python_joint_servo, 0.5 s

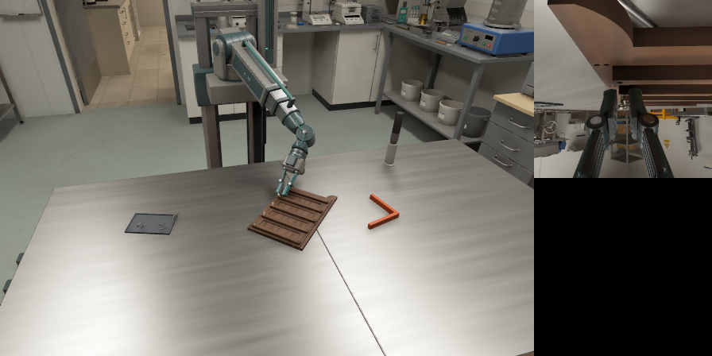R joints -23 64 39 39 -57 -57 -84, 617 64 34, 54 -54 -65, 69 72 -3, 12. Torso joints 689. Base. Camera 1616 -243 773, -81 20 -55, 24 97 0
arm.servo_j([-0.401, 1.111, 0.039, 0.039, -1.003, -0.997, -1.464])
arm.gripper.move(0.012)
torso.move(0.689)
base.move(0.000, 0.000, 0.000)

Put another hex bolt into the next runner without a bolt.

arm.servo_j([-0.324, 1.165, 0.033, 0.033, -0.747, -0.924, -1.636])
arm.gripper.move(0.014)
